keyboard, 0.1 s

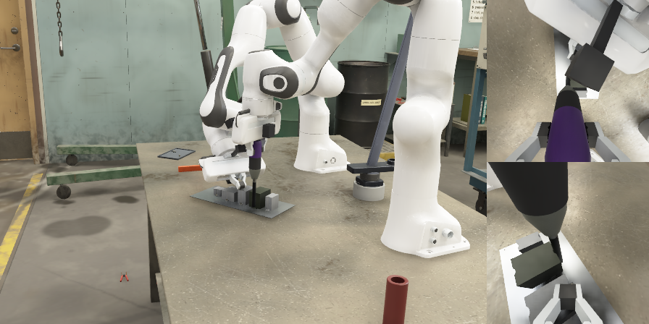R 0 519 1569, 35 57 -74, -91 2 -42, 0. L 43 395 1519, -1 100 0, 58 0 82, 37. Camera 1346, 0 27 96, 100 -1 0

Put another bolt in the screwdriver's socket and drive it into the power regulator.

L> x37
